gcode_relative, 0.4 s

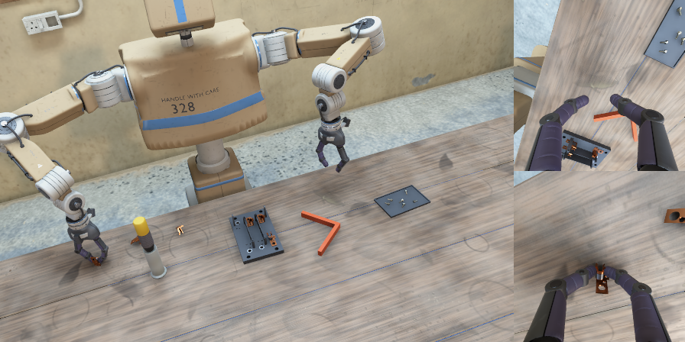R 292 -447 18, 3 -1 -100, 38 93 0, 9, tips 0 -13 146, 0 13 146. L 308 341 132, 0 0 -100, 87 50 0, 32, tips 0 24 146, 0 -24 147. Base. Camera 1373 -121 1025, -78 16 -61, 29 95 -12

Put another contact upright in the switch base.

T1 G91 G1 X0.5 Y2.4 Z24.9 A2.2 B0.5 C-1.5 S0.0
